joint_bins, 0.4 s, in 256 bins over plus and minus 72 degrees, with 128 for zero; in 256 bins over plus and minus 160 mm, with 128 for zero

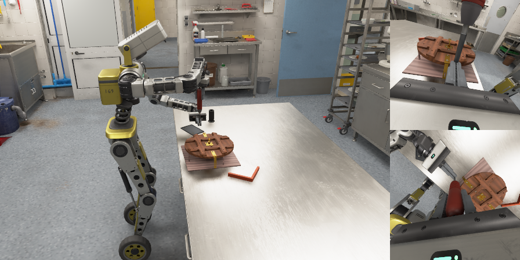R joints 92 6 -83 81 91 -98 16, 437 40 294, 0 0 -100, 87 -50 0, 31. L joints 22 26 -34 72 -59 69 -99, 436 50 114, 0 -99 -11, -100 0 0, 1. Torso joints 458. Base. Camera 214 -1779 926, 10 90 -42, 99 -11 -1

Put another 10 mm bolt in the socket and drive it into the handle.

128 128 128 128 128 128 128 0 128 128 128 128 128 128 128 33 128 128 128 128
